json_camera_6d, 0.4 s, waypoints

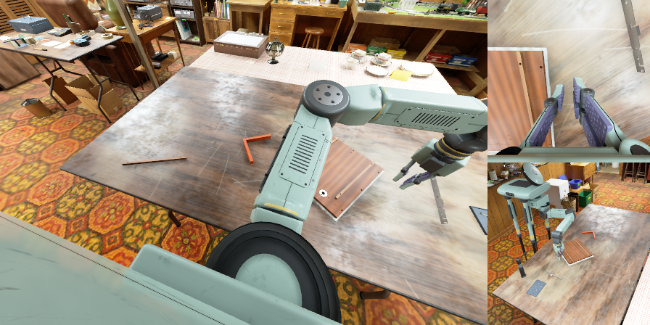R 529 57 538, 0 59 80, 61 64 -47, 16. Base. Head 19 53. Camera 1303, 0 -60 -80
{"arm": {"position": [0.529, 0.057, 0.538], "rotation": [0.796, -0.487, 0.361, 0.606, 0.640, -0.472], "gripper": 0.016}, "base": [0.000, 0.000, 0.000], "head": [0.326, 0.932]}

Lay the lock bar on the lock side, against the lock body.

{"arm": {"position": [0.529, 0.058, 0.538], "rotation": [0.796, -0.486, 0.361, 0.606, 0.641, -0.472], "gripper": 0.016}, "base": [0.002, -0.075, -0.001], "head": [0.326, 0.932]}
